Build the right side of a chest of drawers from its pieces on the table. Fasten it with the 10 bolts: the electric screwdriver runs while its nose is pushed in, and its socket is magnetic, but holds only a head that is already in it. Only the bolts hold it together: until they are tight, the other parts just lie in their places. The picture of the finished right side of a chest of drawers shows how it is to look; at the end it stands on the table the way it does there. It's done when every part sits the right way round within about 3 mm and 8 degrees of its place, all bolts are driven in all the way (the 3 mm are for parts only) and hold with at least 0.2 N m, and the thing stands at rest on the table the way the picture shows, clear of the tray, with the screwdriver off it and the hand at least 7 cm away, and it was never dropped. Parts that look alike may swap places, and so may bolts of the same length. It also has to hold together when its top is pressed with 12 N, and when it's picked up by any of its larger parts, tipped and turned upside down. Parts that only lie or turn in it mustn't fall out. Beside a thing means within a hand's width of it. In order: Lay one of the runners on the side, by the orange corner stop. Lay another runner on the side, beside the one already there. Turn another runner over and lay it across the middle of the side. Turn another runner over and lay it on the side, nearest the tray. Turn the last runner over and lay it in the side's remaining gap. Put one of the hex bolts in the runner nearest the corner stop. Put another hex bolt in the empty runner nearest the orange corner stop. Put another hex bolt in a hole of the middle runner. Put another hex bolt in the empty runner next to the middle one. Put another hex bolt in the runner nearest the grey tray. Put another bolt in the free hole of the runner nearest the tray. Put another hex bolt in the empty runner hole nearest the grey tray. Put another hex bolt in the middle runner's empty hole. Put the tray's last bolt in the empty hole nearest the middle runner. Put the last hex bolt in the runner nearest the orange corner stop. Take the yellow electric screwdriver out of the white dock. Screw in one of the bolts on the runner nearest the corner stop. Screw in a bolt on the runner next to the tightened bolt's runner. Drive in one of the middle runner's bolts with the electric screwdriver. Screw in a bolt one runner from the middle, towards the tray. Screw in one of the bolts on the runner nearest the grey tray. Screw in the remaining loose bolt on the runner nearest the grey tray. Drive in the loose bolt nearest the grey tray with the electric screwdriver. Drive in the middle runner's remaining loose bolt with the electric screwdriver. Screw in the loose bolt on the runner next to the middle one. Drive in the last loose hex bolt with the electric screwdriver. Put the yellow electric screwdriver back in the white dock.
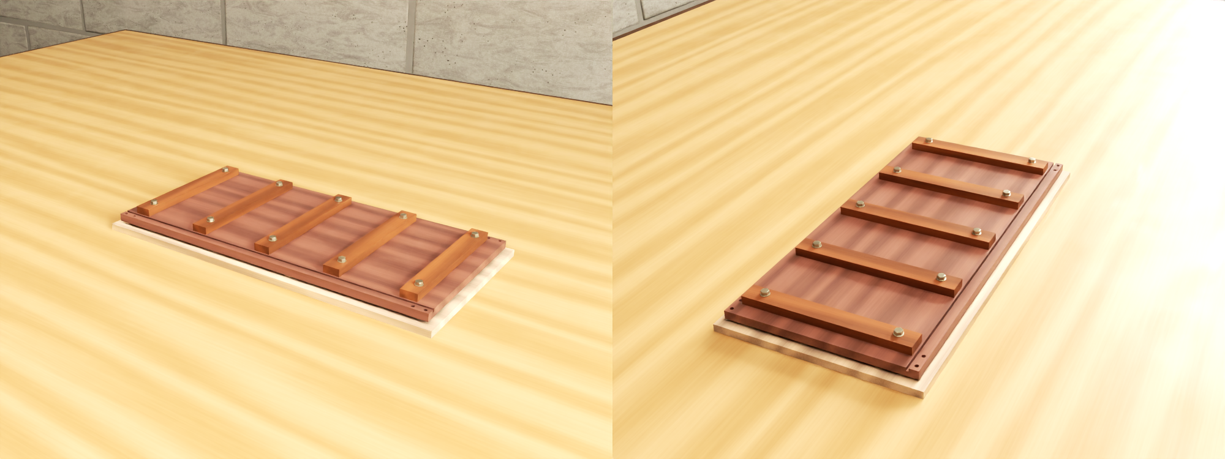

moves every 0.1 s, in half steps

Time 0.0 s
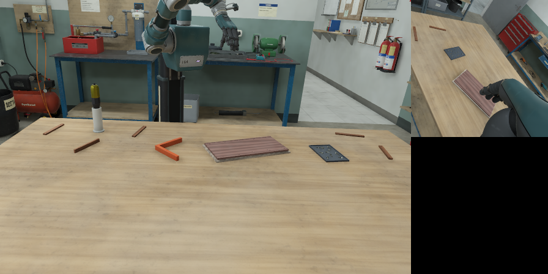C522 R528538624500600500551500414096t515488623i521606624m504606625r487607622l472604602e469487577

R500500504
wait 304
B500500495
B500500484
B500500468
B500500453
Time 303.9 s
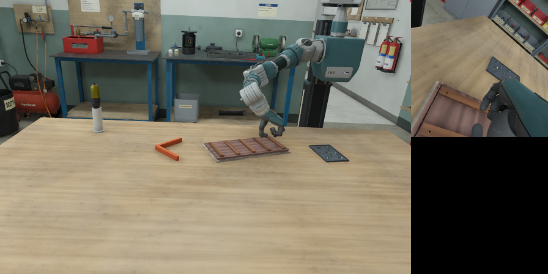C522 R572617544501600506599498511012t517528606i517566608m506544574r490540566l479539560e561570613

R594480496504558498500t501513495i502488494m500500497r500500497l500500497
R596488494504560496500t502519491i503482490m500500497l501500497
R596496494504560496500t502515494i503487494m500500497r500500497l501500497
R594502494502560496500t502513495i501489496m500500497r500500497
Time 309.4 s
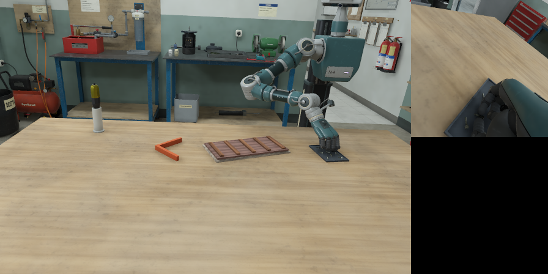C522 R632629542517599501538494408000t517537606i518558608m506544574r490540566l479539560e561585627

Ri501495500
Rt500503500i501496499
Rt500503500
Rt500499499i500499499
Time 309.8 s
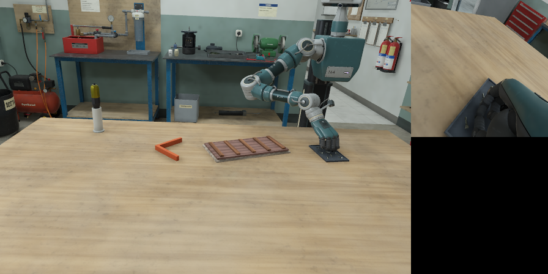C522 R632629542517599501538494408000t517540607i519553608m506544574r490540566l479539560e561585627

Rt500501498i500498498m500500498r500500498l500500498
Rm500500497r500500497
Ri500497499m500500497l500500497
Rm500500497r500500497
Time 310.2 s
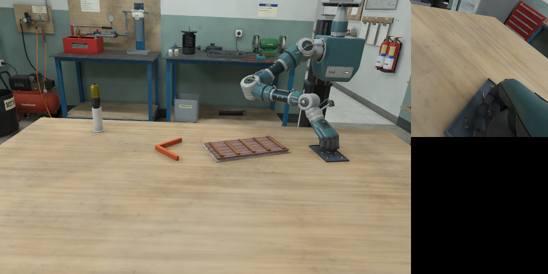C522 R632630542517599501538494408000t517540606i519553608m506544572r490540564l479539558e561585627

Rm500500497l500501498
Rr500501498
Rt501503499m500500498r500501498l500501499
hold
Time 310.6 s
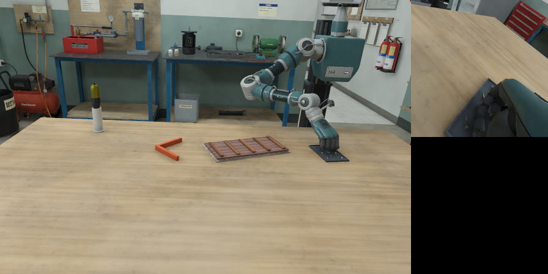C522 R632630542517599501538494408000t517539606i519552608m506544569r490541561l478540556e561585627

hold
hold
hold
hold
hold
hold
hold
hold
hold
hold
hold
hold
hold
hold
Ri500498499
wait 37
Rt500502499i500499499
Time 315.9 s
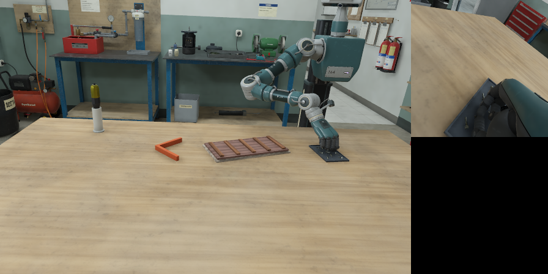C522 R632629542517599501538494408000t517539606i519552608m506544568r490541561l478540555e561585627

R502496502m500500501
R496486500498498502500r500500501
R486470497496496506500i500499500l501499501
R463458492495492512500m500500501r500500502
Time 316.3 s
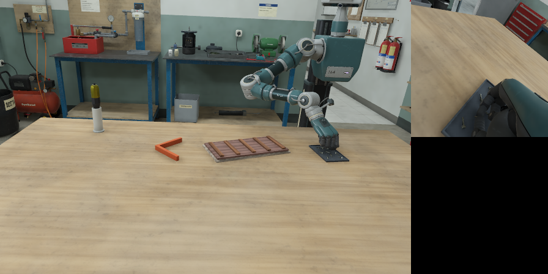C522 R631627542515599500539494408000t517540606i519553608m506544569r490541561l479540555e560584627

R435454488491488521500t500501500m500500502
R413456482490484525500l500500501
R400460477488482529500
R398466475486480529500
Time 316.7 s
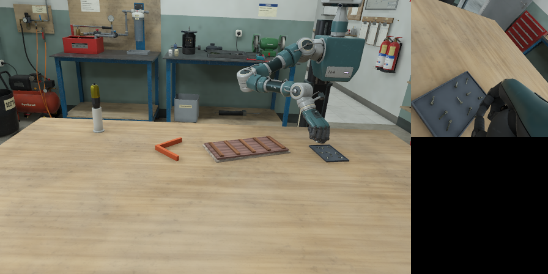C522 R614619538500600494549495413000t517540606i519553608m507544571r490541563l479540557e554575629

R398472477484480531500
R396476477482480531500r500499501
R394480477480480529500m500500501
R392484477478480528500
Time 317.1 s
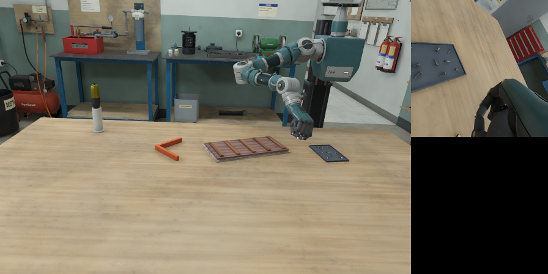C522 R592613532481596480562496422000t517540606i519553608m507544571r490540563l479540557e550567633

R392490479478482528500
R394492479478482528500l500500501
R394494479478480528500
R394494479476480528500
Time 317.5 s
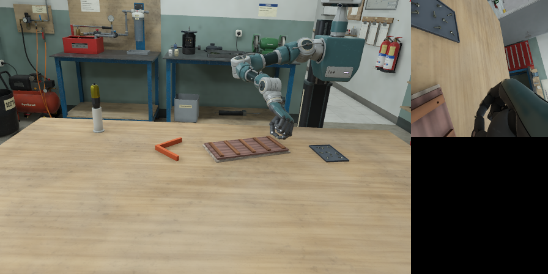C522 R570612526468587463572497431000t517540606i519553608m507543571r490540564l479540558e547562638

R394496477474480526500
R396500477474480524500
R394502477472482524500
R392508477472482524500
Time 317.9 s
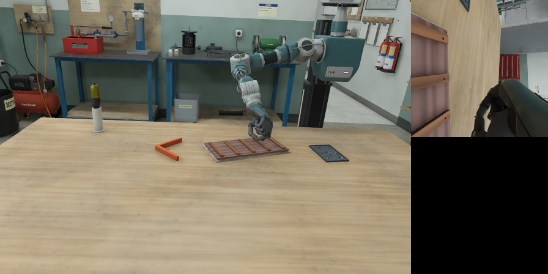C522 R548611520461573443581498442000t517540606i519553608m507543571r490540564l479540558e546562641

R392512477472480524500
R394516477471480522500
R398522479471482518500
R413528484475484516500
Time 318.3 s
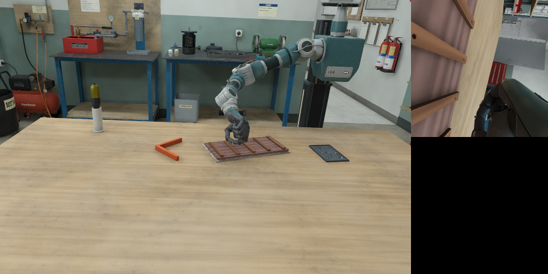C522 R526614515461554426588499453000t517540606i519552608m507543571r490540564l479540558e552575635

R441532490483490511500
R470528494489494509500
R490516499
hold
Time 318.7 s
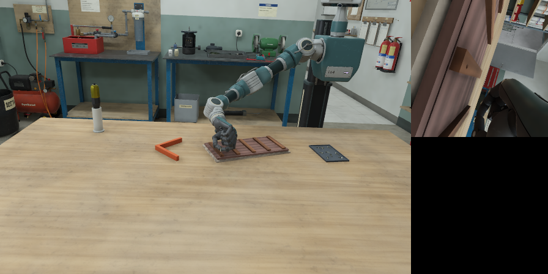C522 R517619513463545419591500458000t517540606i519552608m507543571r490540564l479540558e558580626

hold
hold
hold
hold
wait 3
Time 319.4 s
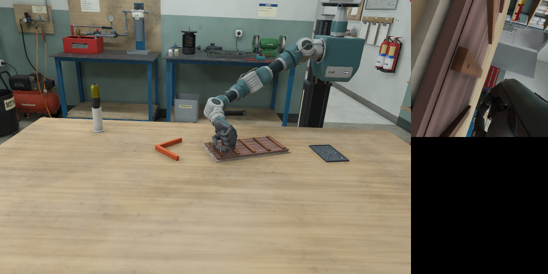C522 R517619512463545419591500458000t517540606i519552608m507543571r490540564l479540558e558580626

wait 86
R502498504
R504502506
R505506508
R505508508
R505508508
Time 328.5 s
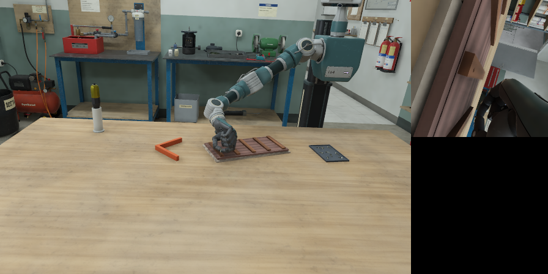C522 R517621513462545419591500458000t517540606i519552608m507543571r490540564l479540558e558581626

R504506506
R504502506
hold
hold
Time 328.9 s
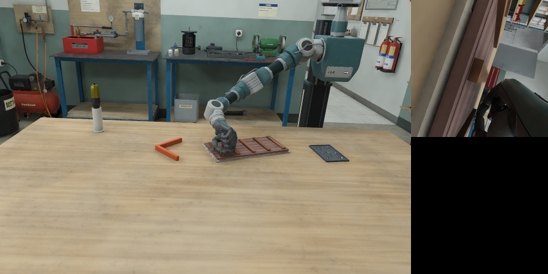C522 R518622514463545419591500458000t517540606i519552608m507543571r490540564l479540558e559581627

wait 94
R504496502
hold
hold
hold
hold
hold
hold
hold
hold
hold
hold
hold
hold
hold
hold
hold
hold
hold
hold
hold
hold
hold
hold
hold
hold
hold
hold
hold
hold
hold
hold
hold
hold
hold
hold
hold
hold
hold
hold
hold
hold
hold
hold
hold
hold
hold
hold
hold
hold
hold
hold
hold
hold
hold
hold
hold
hold
hold
hold
hold
hold
hold
hold
hold
hold
hold
hold
hold
hold
hold
hold
hold
hold
hold
hold
hold
hold
hold
hold
hold
hold
hold
hold
hold
Rt501501499
hold
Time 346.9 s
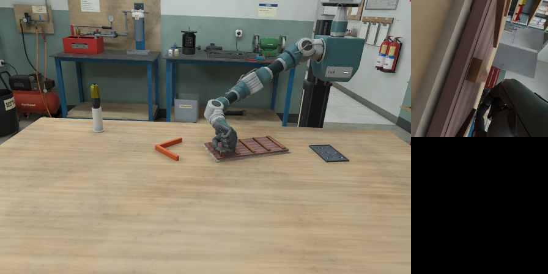C522 R518622513463545419591500458000t517540606i519552608m507543571r490540564l479540558e559581627

hold
hold
hold
hold
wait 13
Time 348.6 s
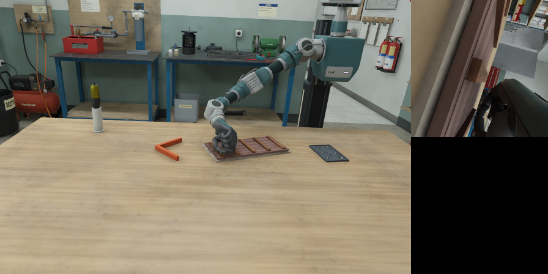C522 R518622513463545419591500458000t518540606i519552608m507543571r490540564l479540558e559581627

Rt499501500
hold
hold
Rt500501499
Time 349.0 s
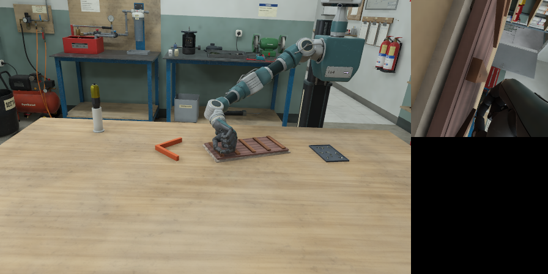C522 R518622513463545419591500458000t517540606i519552608m507543571r490540564l479540558e559581627

hold
hold
hold
hold
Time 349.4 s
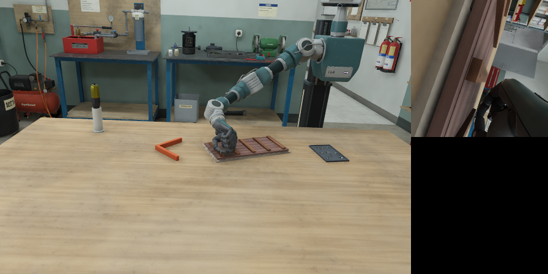C522 R518622513463545419591500458000t517540606i519552608m507543571r490540564l479540558e559581627

hold
hold
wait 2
Rt501501500
hold
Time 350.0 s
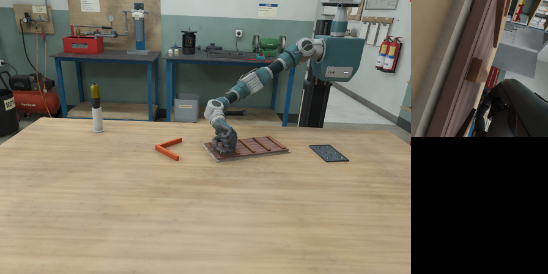C522 R518622513463545419591500458000t517540606i519552608m507543571r490540564l479540558e559581627

hold
hold
hold
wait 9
Rt500501499
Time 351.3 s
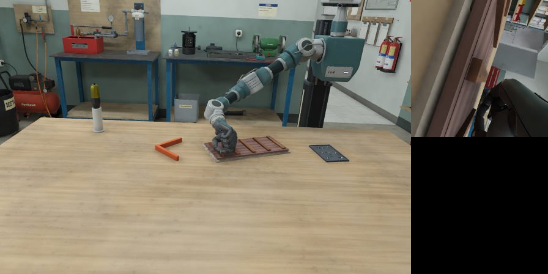C522 R518622513463545419591500458000t518540606i519552608m507543571r490540564l479540558e559581627

hold
hold
hold
hold
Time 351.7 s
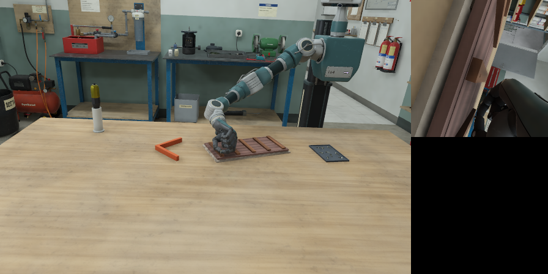C522 R518622514462545419591500458000t518540606i519552608m507543571r490540564l479540558e559581627

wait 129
R502498504
hold
R502498504
hold
hold
hold
hold
hold
hold
hold
hold
hold
hold
hold
hold
hold
hold
hold
hold
hold
hold
hold
hold
hold
hold
hold
hold
hold
hold
hold
hold
hold
hold
hold
hold
hold
hold
hold
hold
hold
hold
hold
hold
hold
hold
hold
hold
hold
hold
hold
hold
hold
hold
hold
hold
hold
hold
hold
hold
hold
hold
R502498502
hold
hold
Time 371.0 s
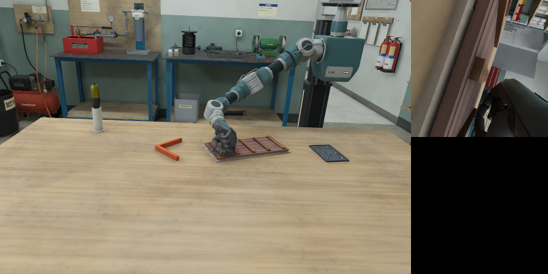C522 R517622513463545419591500458000t518540606i519552608m507543571r490540564l479540558e559581626

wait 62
R504498502
hold
hold
hold
hold
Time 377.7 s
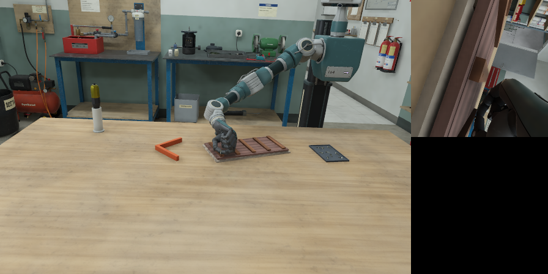C522 R517622513463545419591500458000t518540606i519552608m507544572r490540564l479540558e559581626

hold
hold
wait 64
Rt500501500
Rt500499500i500501500
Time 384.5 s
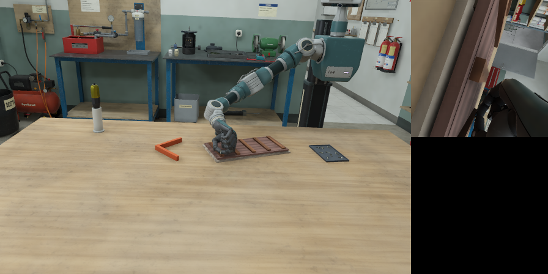C522 R517622513463545419591500458000t518540606i519552608m507544572r490540564l479540558e559581626

Rt500498500i500502500
Rt500497500i500503500
Rt500495500i499506500m500500501r500500501
Rt500497500m500500502l500500501
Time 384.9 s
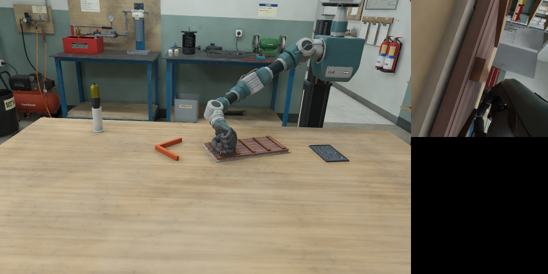C522 R517622513463545419591500458000t518537606i519556608m507544572r490540564l479540558e559581626

Rr500500502
hold
R502494504m500500501l500500501
R502490502
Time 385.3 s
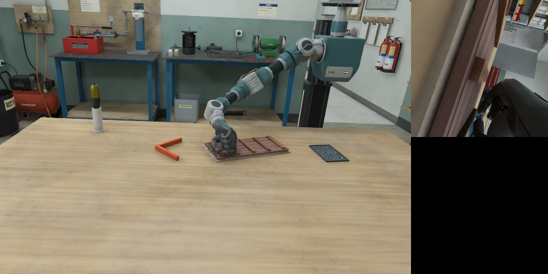C522 R517622513463545419591500458001t517535606i518559608m507544574r490540566l479540559e559581626

R502486502
R504484502
R504484504e492488501
R502484504
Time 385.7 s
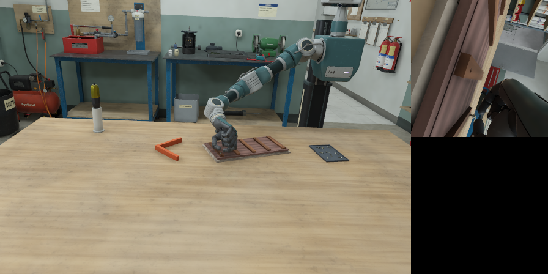C522 R518620513463545419591500458001t517535606i518559608m507544574r490540566l479540559e558580627

R502486504
hold
hold
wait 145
R506492504502500500500
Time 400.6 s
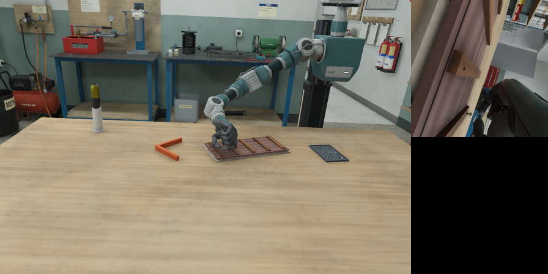C522 R517619513463545419591500458001t517535606i518559608m507544574r490540566l479540559e557579628

R517476507504502498500
R535462510510506495500
R565456514517510491500
R589460516525514486500
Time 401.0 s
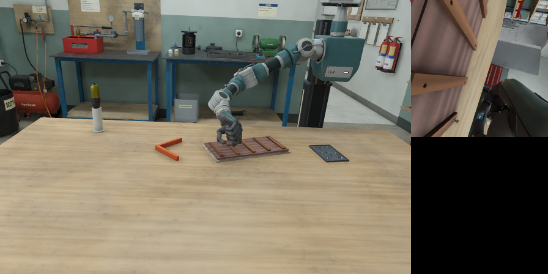C522 R522614514461550422590500456001t517535606i518559608m507544574r490540566l479540559e552575635

R605468517527516482500
R609478517529518478500i500499499
R610486519528518476500
R608492521528518476500
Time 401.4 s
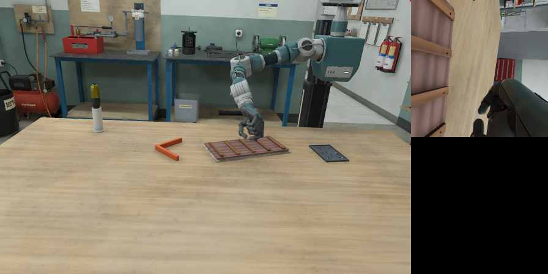C522 R545609519461570440583499444001t517535606i518559608m507544574r490540566l479540559e547562640

R606496519528518476500
R607500517526518476500
R609502517526520474500
R610504519524520474500
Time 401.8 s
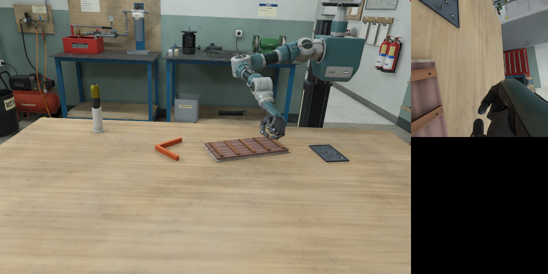C522 R566610523467585460575498434001t518535606i518558608m507544574r490540566l479540559e547562637

R608504519524520472500t500503499i500497499m500500499r500500499l500500499e512514473
R606508519522518472500t501505497i501495497m500500497r500500497l500500497
R603510517522518470500t501507497i501494497l501500497
R601514517522518470500t500499501i500502501m500500501r500500501l500499501
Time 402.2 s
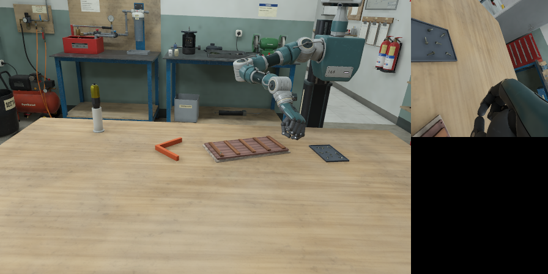C522 R587612527480595478565496424000t518539604i519554605m507544572r490540563l479540557e550565631

R601516517520518471500l500500502
R603520517518518471500l500500502
R602524519518518471500l500500501
R598526520516518471500
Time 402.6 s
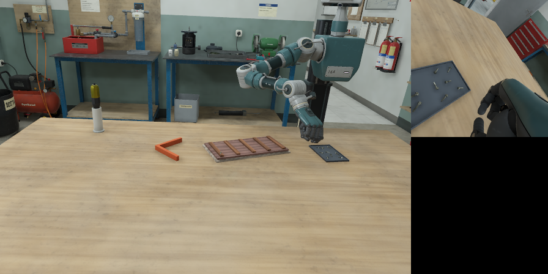C522 R608617531498600493554495416000t518536606i519558607m507544574r490540566l479539559e555572626

R592532520514518471500
R579534519512516475500
R553536512509510483500e514524495
R531528508503506490500
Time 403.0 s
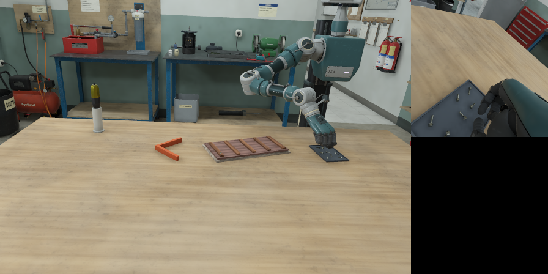C522 R624623535515599501544495410000t518536606i519558607m507544574r490540566l479539559e559579623

R512516503
hold
R502498502500500500500
hold
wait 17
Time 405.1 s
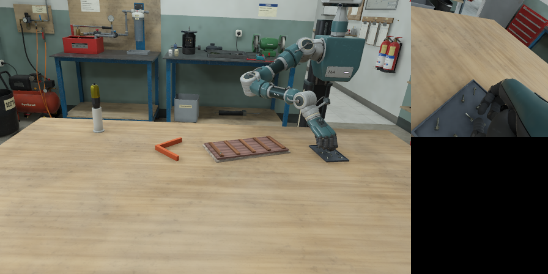C522 R625625535517599501542494410000t518536606i519558607m507544574r490540566l479539559e559580624

R504500502502498502500
R508502503
R510502503502498502500
R508504505502498502500
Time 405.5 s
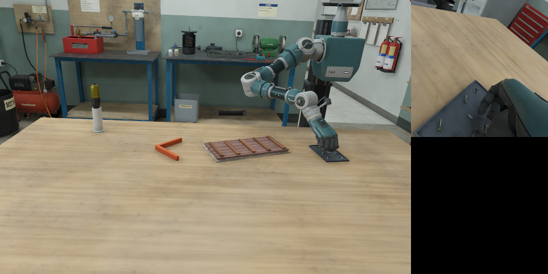C522 R627626535516599503544496410000t518536606i519558607m507544574r490540566l479539559e560580623

R508504505504498502500
R508504505504498502500
R508506501502498502500
R506508502
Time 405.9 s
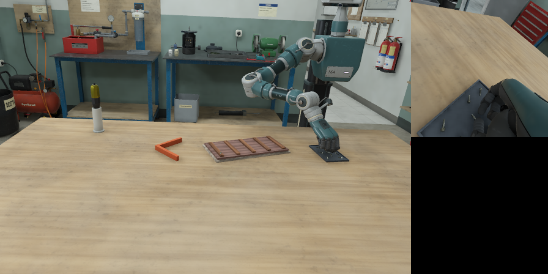C522 R628627536515599505545498411000t518536606i519558607m507544574r490540566l479539559e561580622

R504510502
R502510504
R502510502
R502506502
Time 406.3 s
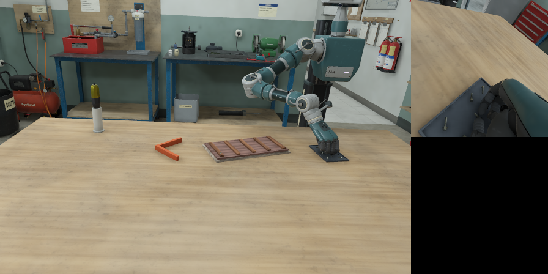C522 R628630536515599505545498411000t518536606i519558607m507544574r490540566l479539559e561581622

R502504500
R500506502
hold
R502498502t500499501
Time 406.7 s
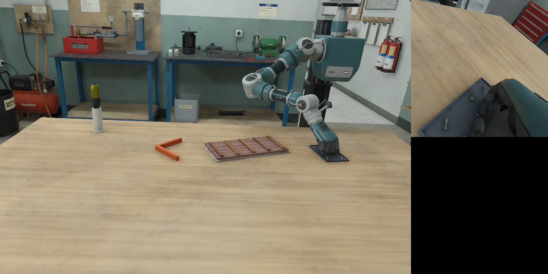C522 R628630536515599505545498411000t518537605i519558607m507544574r490540566l479539559e561582622

hold
Ri499500501
Rt499499501
hold
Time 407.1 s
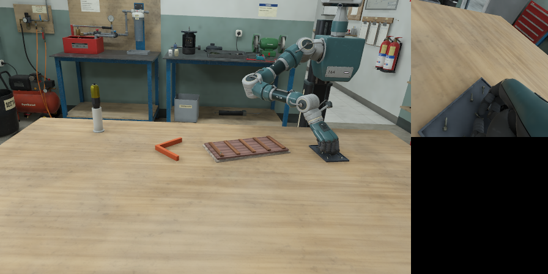C522 R628630536515599505545498411000t518536606i518558608m507544574r490540566l479539559e562582622

hold
Rt500504501i501495500
Rt500504500
Rt500504500i501494500
Rt500503500
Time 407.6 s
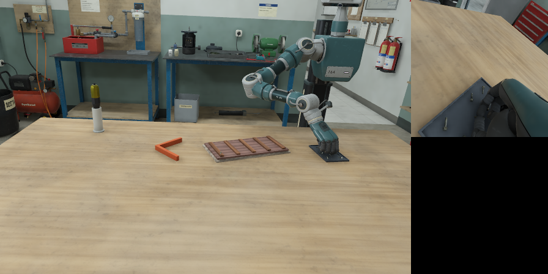C522 R628630536514599505545498411000t517539606i519553608m507544574r490540566l479539559e561582622

Rt500499499i500499499
Rt500501498i500498498m500500499r500500499l500500499
Rm500500497r500500497l500500498
Rt500503499i500498499l501500497
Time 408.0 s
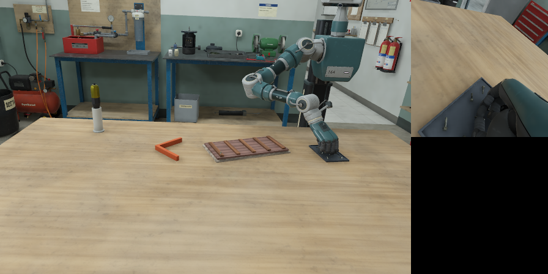C522 R628630536514599505545498411000t517539606i519552607m507544573r490540565l479539559e561582622

Rt501503500m500500497r500500497
Rm500500497r500501498l500501498
Rt501502499
Rr500501499l500501499
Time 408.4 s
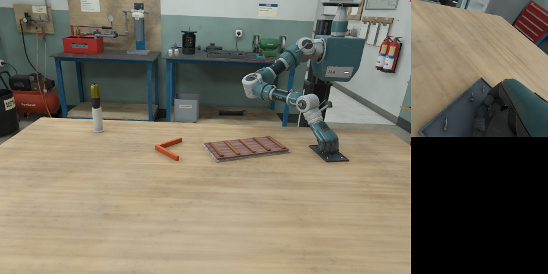C522 R628630536514599505545498411000t517540606i519552608m507544569r490541562l479540556e561582622

hold
Rr500500499
hold
hold
hold
Rt500502499
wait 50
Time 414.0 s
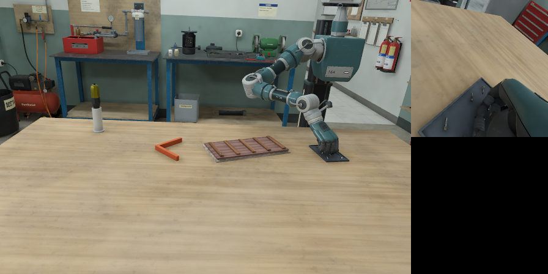C522 R628630536514599505545498411000t517539606i519552608m507544569r490541561l479540555e561582622

R500498502
R500496502t499501499
R494486500500498502500m500500501r500500501
R486468499498496506500t500501500l500500501
